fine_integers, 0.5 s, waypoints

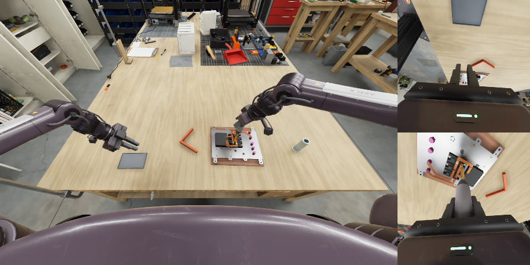R 533 -200 225, 33 19 -93, -50 86 0, 36. L 435 301 175, 0 -55 -83, 100 0 0, 15. Base. Head 0 55. Camera 128 1 729, 57 0 -82, 0 -100 0
53315,-19988,22470,-7186,26691,1440,3580,43490,30099,17453,18859,18889,-5722,1467,0,0,0,-16,9590

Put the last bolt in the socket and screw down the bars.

53269,-20087,21591,-7190,26691,1433,0,43492,30103,17450,18868,18889,-5707,1467,3,-1,5,-12,9590
